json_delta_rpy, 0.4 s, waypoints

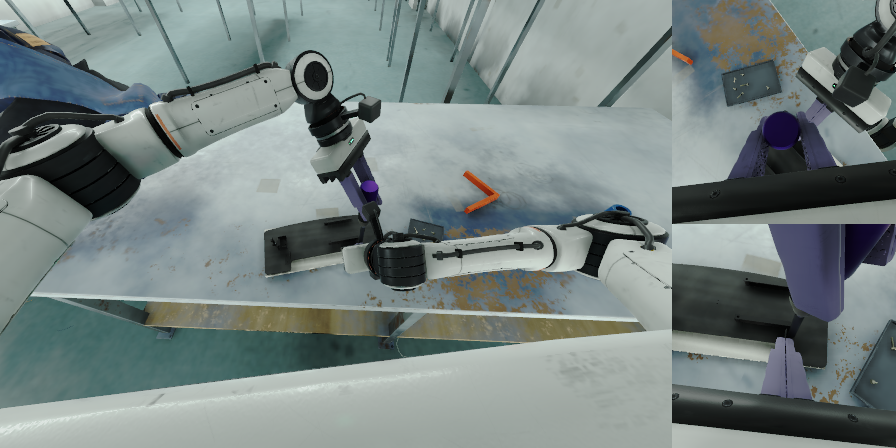R 422 -99 33, 57 6 -82, 9 -100 0, 0. L 442 -115 169, -26 -43 -86, -85 53 0, 37. Base. Head -6 54. Camera 142 -8 533, 59 -6 -81, -10 -99 0

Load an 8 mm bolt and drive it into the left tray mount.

{"right": {"position": {"x": 0.3, "y": 0.0, "z": -0.2}}, "left": {"position": {"x": 1.1, "y": 0.8, "z": -9.3}, "rotation": {"roll": 0.1, "pitch": 0.1, "yaw": 0.0}, "grip": 0.21}}
